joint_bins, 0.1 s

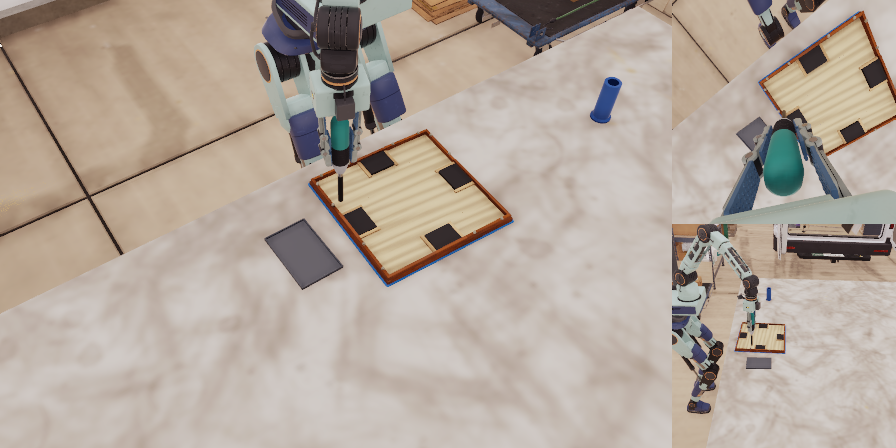R joints 27 31 -10 98 6 52 -18, 448 -285 179, -1 1 -100, 36 93 0, 35. Torso joints 344. Base. Camera 1214 -797 1099, -53 34 -78, 56 83 -1

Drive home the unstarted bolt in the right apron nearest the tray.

127 128 124 128 131 128 141 1 128 128 128 128
